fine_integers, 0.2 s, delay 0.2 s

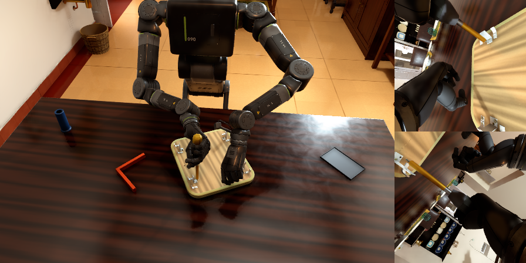R 662 19 198, 94 -34 -9, 33 94 -12, 0, tips 16 54 119, 24 51 124, 5 41 118, -10 37 72, -22 37 70. L 611 177 64, 17 29 -94, -87 50 0, 13, tips 17 -27 106, 17 -67 108, 6 -43 74, -10 -40 66, -21 -39 60. Base. Camera 1301 122 943, -73 -8 -68, -11 99 -1
66182,1890,19781,1913,16587,-3577,0,1618,5407,11904,2409,5083,12444,521,4092,11833,-964,3721,7244,-2152,3656,7046,61069,17700,6442,-14170,24551,2455,1254,1716,-2749,10625,1721,-6687,10794,636,-4319,7411,-978,-4045,6624,-2114,-3905,5965,0,0,0

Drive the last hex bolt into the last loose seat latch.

66241,1552,19175,1922,16648,-3566,0,3017,8082,9997,1722,2746,11062,420,3527,11484,-966,3938,6556,-2146,3869,5903,61057,17687,6456,-14162,24542,2476,1284,1709,-2766,10670,1714,-6685,10795,635,-4326,7429,-980,-4049,6633,-2129,-3947,5896,-1,4,1
